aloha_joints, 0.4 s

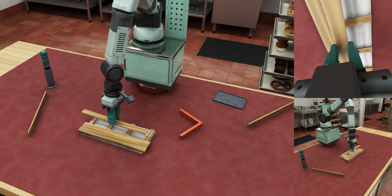R joints -15 47 -14 121 49 13 51, 415 -9 79, 8 -1 -100, -100 6 -8, 24. Camera 1157 458 811, -74 -32 -59, -39 92 -1
[-0.264, 0.819, -0.250, 2.112, 0.860, 0.222, 0.888, 0.26]

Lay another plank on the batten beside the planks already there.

[-0.190, 0.890, -0.115, 2.113, 0.888, 0.101, 0.820, 0.23]
